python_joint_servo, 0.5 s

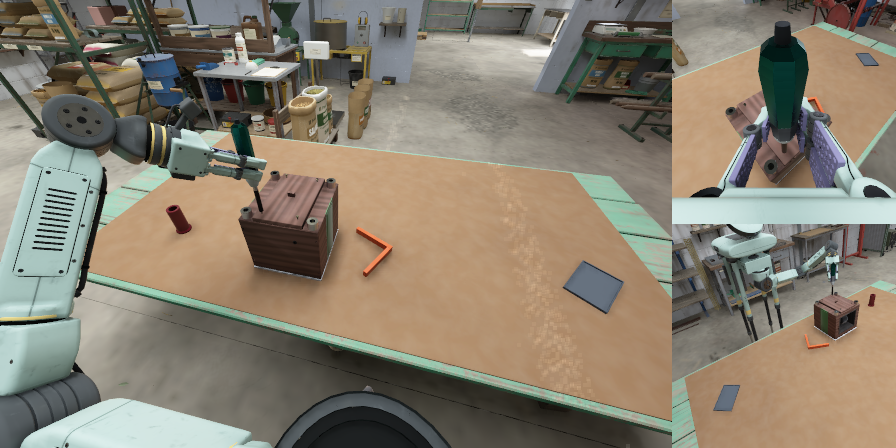R joints -99 81 53 96 57 82 38, 643 299 327, 65 -56 -51, -65 -76 -1, 29. Torso joints 618. Base. Head 14 43. Camera 237 20 592, 71 17 -68, 24 -97 0
arm.servo_j([-1.720, 1.410, 0.928, 1.670, 0.987, 1.429, 0.659])
arm.gripper.move(0.029)
torso.move(0.618)
base.move(0.000, 0.000, 0.000)
head.move(0.242, 0.751)

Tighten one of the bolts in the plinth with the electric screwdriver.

arm.servo_j([-1.722, 1.399, 0.934, 1.678, 0.993, 1.423, 0.662])
arm.gripper.move(0.000)
head.move(0.239, 0.751)
